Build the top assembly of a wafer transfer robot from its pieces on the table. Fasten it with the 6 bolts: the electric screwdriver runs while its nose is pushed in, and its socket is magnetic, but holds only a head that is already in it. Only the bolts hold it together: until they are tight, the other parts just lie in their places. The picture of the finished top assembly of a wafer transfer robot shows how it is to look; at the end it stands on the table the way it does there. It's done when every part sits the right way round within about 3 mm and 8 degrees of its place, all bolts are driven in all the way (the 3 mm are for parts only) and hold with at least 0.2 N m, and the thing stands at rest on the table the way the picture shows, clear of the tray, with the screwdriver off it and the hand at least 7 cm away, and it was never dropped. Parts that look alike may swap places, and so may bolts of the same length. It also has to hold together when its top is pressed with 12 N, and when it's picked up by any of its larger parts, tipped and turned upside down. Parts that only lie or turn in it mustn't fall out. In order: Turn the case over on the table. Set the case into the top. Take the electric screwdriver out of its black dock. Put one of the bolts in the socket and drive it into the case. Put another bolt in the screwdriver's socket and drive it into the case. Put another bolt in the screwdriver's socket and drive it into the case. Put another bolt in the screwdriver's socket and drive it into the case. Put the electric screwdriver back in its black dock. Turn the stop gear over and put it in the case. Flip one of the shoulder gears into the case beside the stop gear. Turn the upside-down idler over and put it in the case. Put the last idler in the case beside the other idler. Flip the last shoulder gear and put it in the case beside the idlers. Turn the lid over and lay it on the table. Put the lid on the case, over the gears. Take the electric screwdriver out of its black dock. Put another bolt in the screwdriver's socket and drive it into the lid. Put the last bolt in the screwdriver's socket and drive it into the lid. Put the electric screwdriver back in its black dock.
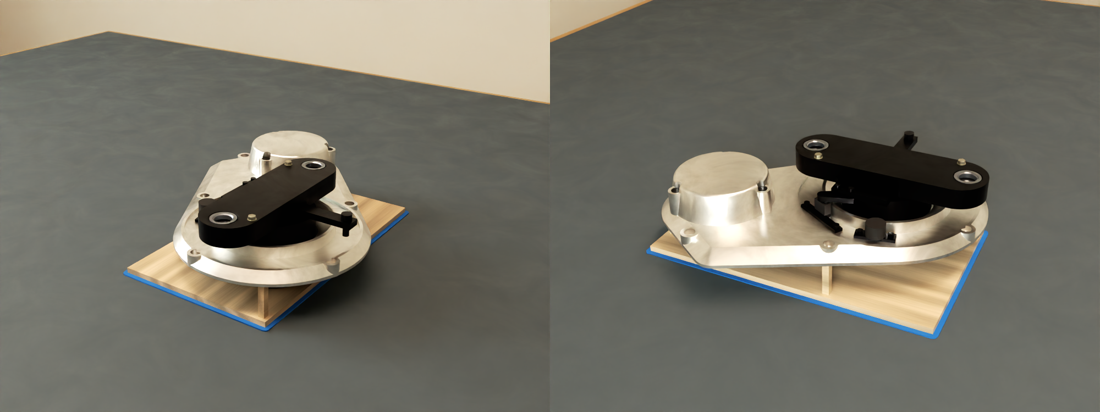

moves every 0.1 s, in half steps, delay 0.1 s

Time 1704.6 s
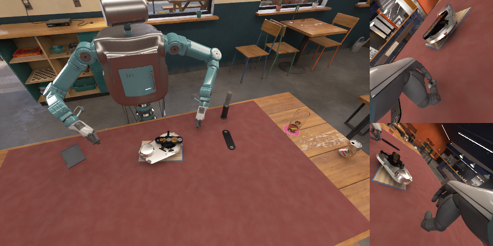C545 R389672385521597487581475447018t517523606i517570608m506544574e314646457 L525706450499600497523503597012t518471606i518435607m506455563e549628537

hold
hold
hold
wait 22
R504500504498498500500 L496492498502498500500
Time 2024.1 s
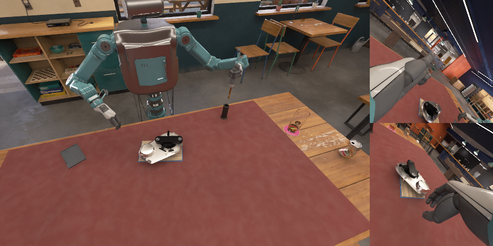C545 R405672416513599494575486436020t515529625i524564625m506565625e333647484 L559620471407499462462500593000t566405580i522451580m505451580e551652562

Lm500501496
L500500500500500498500
hold
Li500501496m500501496
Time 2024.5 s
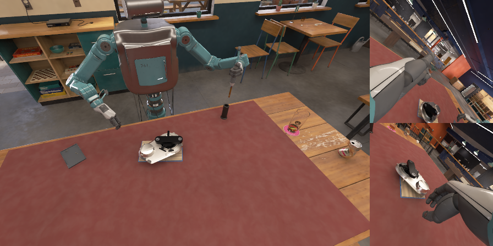C545 R405672416513599494575486436020t515529625i524564625m506565625e333647484 L559619471407499462462500593000t566405580i522452580m505451580e552651561

hold
hold
hold
Lm500501496 B501499500
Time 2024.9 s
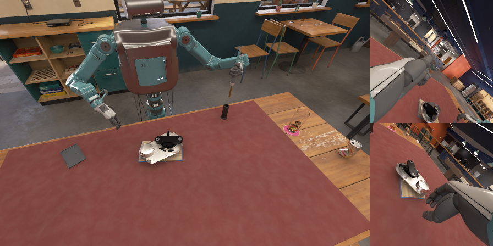C545 R405672416513599494575486436020t515529625i524564625m506565625e333647484 L559619471407500462462500593000t566405580i522452580m505452579e552651561

B505493500
B514483500
B524472500
Li500501496 B532463500
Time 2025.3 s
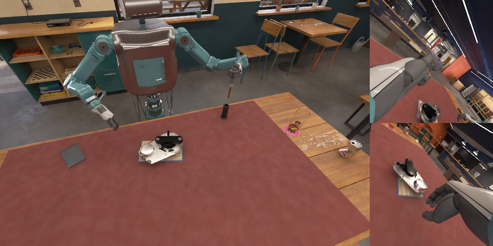C545 R402672412512599494575486436020t515529625i524564625m506565625e330647481 L556619466407499462462500593000t566405580i522452580m505452579e550651558

B535458500
L498498500 B535458500
B531462501
B525470501
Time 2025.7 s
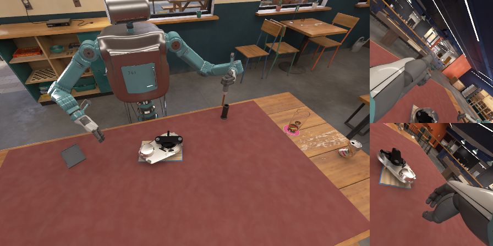C545 R389672391513599494575486436020t515529625i524564625m506565625e318647462 L542619446407500462462500593000t566405580i522453580m505452579e537651539

B516480500
B507492500
hold
hold
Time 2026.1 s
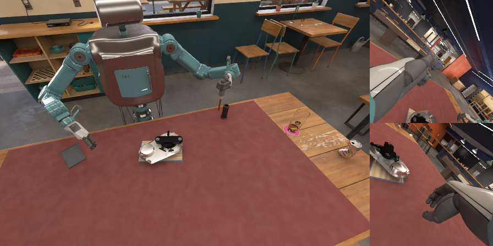C545 R384672383513599494575486436020t515529625i524564625m506565625e311647451 L537619438407500462462500593000t566405580i522453580m505452579e530651528

hold
Lm500501496
hold
hold
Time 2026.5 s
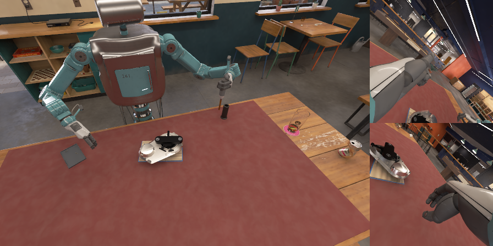C545 R384672384513599494575486436020t515529625i524564625m506565625e311647451 L538619438408500462462500592000t566405580i522453580m505453579e531651529

hold
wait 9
Li501501495m500501495
hold
hold
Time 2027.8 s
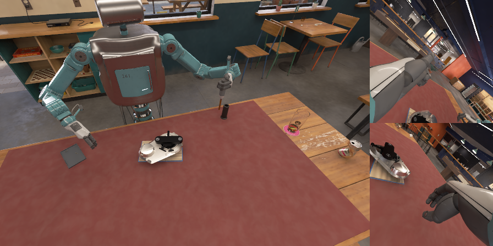C545 R384672384513599494575486436020t515529625i524564625m506565625e311647451 L538619438408500462462500592000t566405580i522453579m505453579e530651529

Li500501495
Lm500501495
hold
hold
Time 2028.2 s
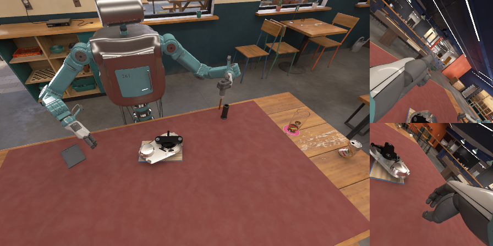C545 R384672384513599494575486436020t515529625i524564625m506565625e311647451 L538619438408500462462500592000t566405580i522454579m505454578e530651529

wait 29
Rt500495501i500507502m500495497
Rt500482502i498521503m499483484
Rt500471501i496530501m499480467
Rt501468499i494531498m500486460
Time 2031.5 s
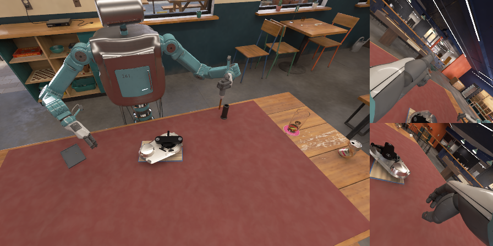C545 R384672384513599494575486436026t515524626i524572627m506558621e311647451 L538619438408500462462500592000t566405580i522454579m505454578e530651529

Rt501474497i495522496m501497468
Rt500484497i495512497m501500483
Ri497505498m500499492
hold
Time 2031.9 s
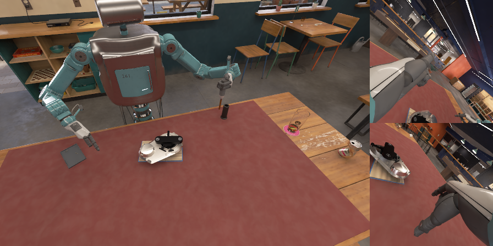C545 R384672384513599494575486436069t516491624i517604624m506545578e311647451 L538619438408500462462500592000t566405580i522454579m505454578e530651529

hold
hold
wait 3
Rt500510502i500494501
Rt500515502i500489501
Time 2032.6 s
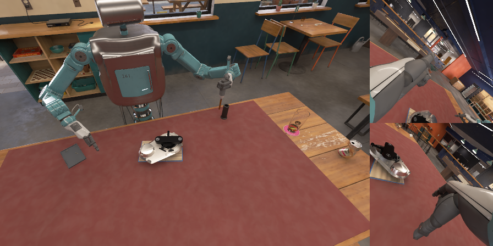C545 R384672384513599494575486436070t515488623i516603625m506543575e311647451 L538619438408500462462500592000t566405580i522454579m505454578e530651529

Rt500515499i499489500
Rt500511495
Rt500509489i500493491
Rt501511484i501489483
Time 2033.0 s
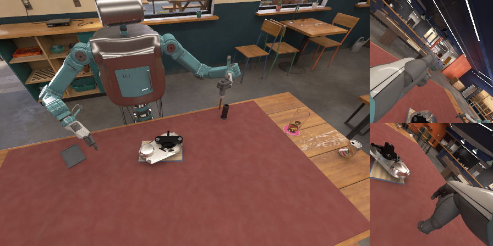C545 R384672384513599494575486436046t515506622i515590625m506543575e311647451 L538619438408500462462500592000t566405580i522454579m505454578e530651529

Rt501508492i501492491
Rt499504500i500496497m501500498
Rt499507499i500493498m501500497
Rt500509497i501490495m500500497
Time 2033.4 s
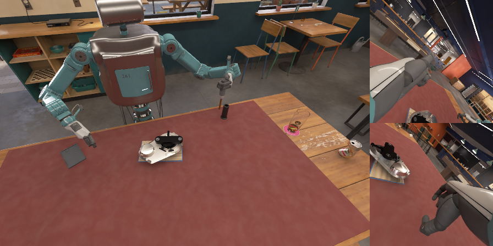C545 R384672384513599494575486436032t516515613i516580615m506543574e311647451 L538619438408500462462500592000t566405580i522454579m505454578e530651529

Rm500500497
Rm500500497
Rt500493498i499507498m500500503
hold
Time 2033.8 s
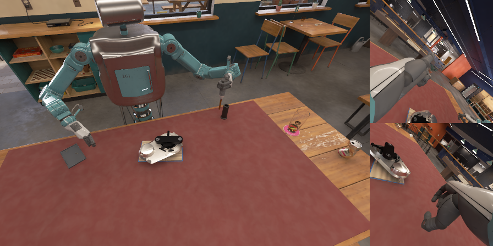C545 R384672384513599494575486436019t516523609i517570609m506544570e311647451 L538619438408500462462500592000t566405580i522454579m505454578e530651529

Rt500493498
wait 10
Rt500501500
Rt501507500i501494500
Rt501512500i501489500
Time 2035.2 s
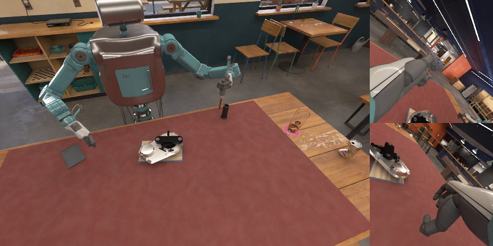C545 R384672384513599494575486436030t516516607i516578608m506543574e311647451 L538619438408500462462500592000t566405580i522454579m505454578e530651529

Rt501511500i501489500
Rt501509499i502488500
Ri501495499
Ri501495500
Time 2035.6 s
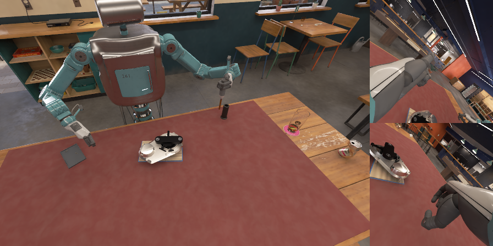C545 R384672384513599494575486436012t517527607i517566608m506543574e311647451 L538619438408500462462500592000t566405580i522454579m505454578e530651529

Rt500501500i500499500
Rt499496499i500496499m500500499
Rt500501498i501493497m500500497
Rt500505497i501491496
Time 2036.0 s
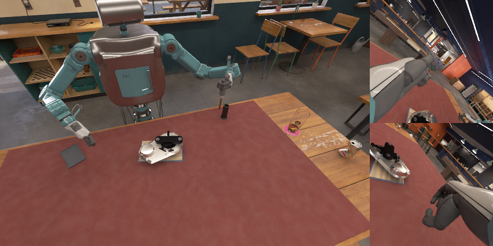C545 R384672384513599494575486436008t517530606i518562608m506543574e311647451 L538619438408500462462500592000t566405580i522454579m505454578e530651529

Ri501493497m500500497
Rt501505499i501497499m500500497
Rt500499502i499507503m500500502
Rt500498503
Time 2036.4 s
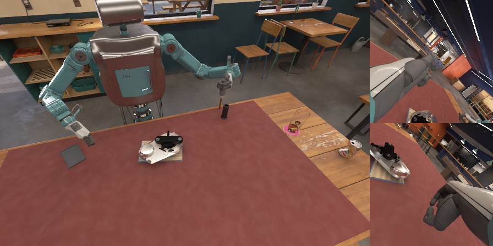C545 R384672384513599494575486436000t518535604i519554604m506543570e311647451 L538619438408500462462500592000t566405580i522454579m505454578e530651529

Rm500499503
Rm500500502
hold
hold
hold
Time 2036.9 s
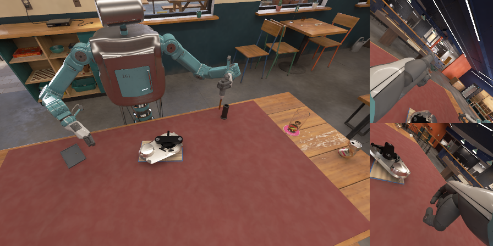C545 R384672384513599494575486436004t518533606i518561607m506543574e311647451 L538619438408500462462500592000t566405580i522454579m505454578e530651529

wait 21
R494504503500496500500
R483508507500488502500
R477510508502478502500
R479508506502470504500
R482508504502466504500
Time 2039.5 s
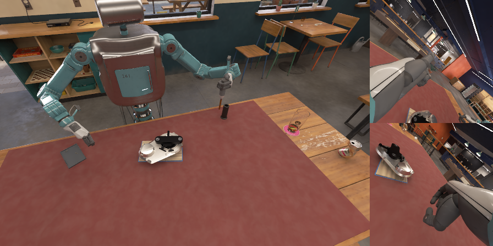C545 R381674385512599495581487442004t518533606i518561607m506543574e309644452 L538619438408500462462500592000t566405580i522454579m505454578e530651529

R482508504504462504500
R482510504504462504500
R481510506503462506500
R481510508503460506500
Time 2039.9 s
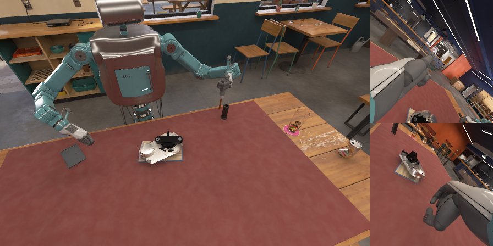C545 R377675386510600500593491466004t518533606i518561607m506543574e308641449 L538619438408500462462500592000t566405580i522454579m505454578e530651529

R481508506502460504500
R481510506502460504500
R481512506503460506500t500499500i500501500
R481510506503462506500
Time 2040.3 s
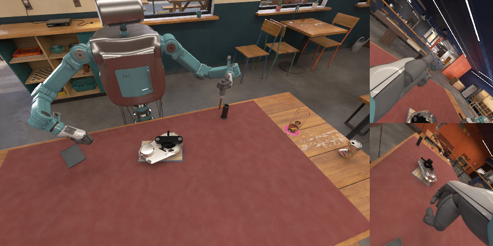C545 R373677388506600504600494494004t518533606i518561607m506543574e310640444 L538619438408500462462500592000t566405580i522454579m505454578e530651529

R481510506504462504500
R481512508502462504500
R481512508501460506500
R481510506503460506500
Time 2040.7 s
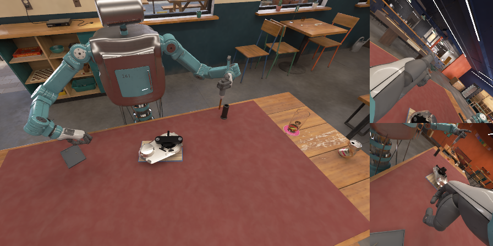C545 R369680389501600507597497523006t518532606i518562608m506543574e313639439 L538619438408500462462500592000t566405580i522454579m505454578e530651529

R481510506503462506500
R481512506501462506500
R481512506501460506500t500499500
R483510507503460506500e510482475
